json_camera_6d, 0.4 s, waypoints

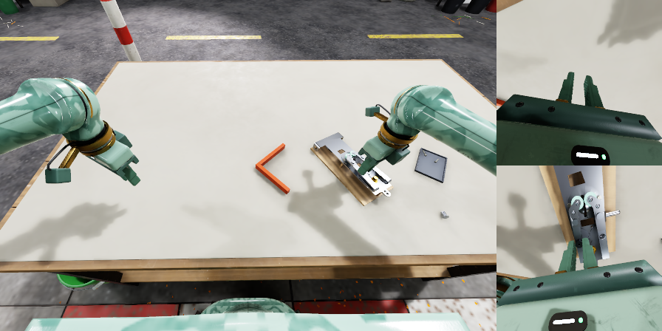R 328 8 550, -1 58 81, 88 -38 29, 13. L -284 29 474, 1 58 81, -87 -39 29, 20. Base. Camera 524, 0 -58 -81
{"right": {"position": [0.328, 0.008, 0.550], "rotation": [-0.473, -0.718, 0.510, 0.881, -0.377, 0.286], "gripper": 0.013}, "left": {"position": [-0.284, 0.029, 0.474], "rotation": [-0.485, 0.713, -0.506, -0.874, -0.388, 0.291], "gripper": 0.020}, "base": [0.000, 0.000, 0.000]}

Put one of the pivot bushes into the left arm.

{"right": {"position": [0.328, 0.012, 0.556], "rotation": [-0.473, -0.718, 0.511, 0.881, -0.378, 0.285], "gripper": 0.000}, "left": {"position": [-0.284, 0.029, 0.474], "rotation": [-0.485, 0.713, -0.506, -0.874, -0.388, 0.291], "gripper": 0.020}, "base": [0.000, 0.000, 0.000]}
